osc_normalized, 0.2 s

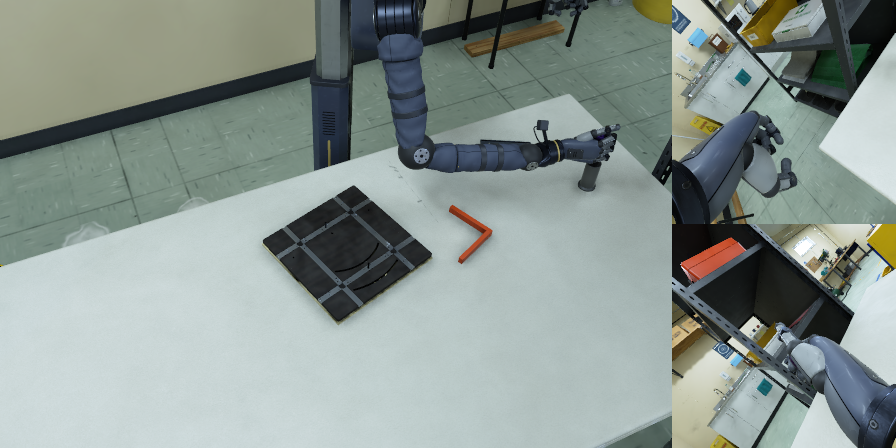R 642 -192 174, 61 79 9, 78 -61 14, 0, tips 65 96 80, 22 52 85, 5 47 82, -12 49 84, -31 58 86. L 541 159 274, 1 0 -100, -100 -10 -1, 12, tips 17 -27 106, 17 -67 108, 7 -43 75, -10 -40 66, -22 -39 60. Base. Camera 100 -1607 1369, -8 64 -77, 99 13 0

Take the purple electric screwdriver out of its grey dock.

[0.011, 0.001, 0.000, 0.000, 0.000, 0.000, 1.00, 0.000, 0.000, 0.000, 0.000, -0.011, -0.006, 0.000, -0.007, -0.005, 0.000, -0.005, -0.007, 0.000, 0.000, 0.000, 0.000, 0.000, 0.000, 0.000, 0.000, 0.000, 0.74, 0.000, 0.000, 0.000, 0.000, 0.000, 0.000, 0.000, 0.000, 0.000, 0.000, 0.000, 0.000, 0.000, 0.000, 0.000, 0.000, 0.000, 0.000]
